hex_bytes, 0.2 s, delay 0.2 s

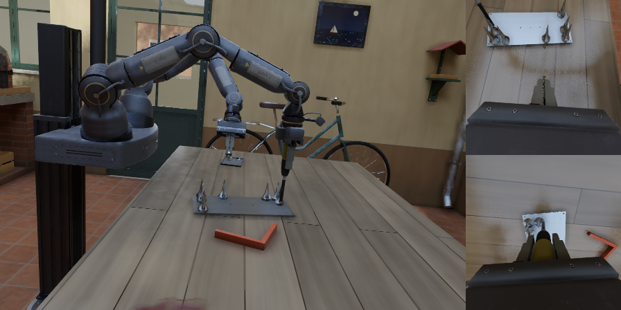R 196 264 1063, -1 100 -1, 15 -1 -99, 35. L 12 293 1278, -2 79 -61, -100 -1 2, 2. Base. Camera 415, 2 23 97, 100 -9 0

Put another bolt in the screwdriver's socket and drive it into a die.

7657F960B91F83780DFF2800800800800800800FF0800800800
